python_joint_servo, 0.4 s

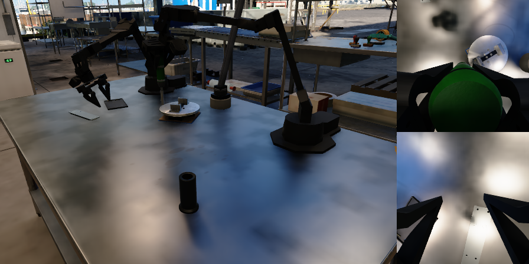R joints 21 33 73 18 84 82, 473 -241 73, -27 23 -94, 88 46 -14, 64. L joints 53 23 59 12 82 -36, 338 23 238, 0 -35 -94, -100 0 0, 30. Camera 915 945 438, -58 -71 -40, -77 64 -3
right.servo_j([0.371, 0.576, 1.277, 0.319, 1.470, 1.424])
right.gripper.move(0.064)
left.servo_j([0.932, 0.393, 1.023, 0.213, 1.434, -0.637])
left.gripper.move(0.030)

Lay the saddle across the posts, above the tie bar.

right.servo_j([0.292, 0.539, 1.283, 0.120, 1.386, 1.536])
left.servo_j([0.760, 0.393, 1.001, 0.212, 1.451, -0.637])
left.gripper.move(0.019)
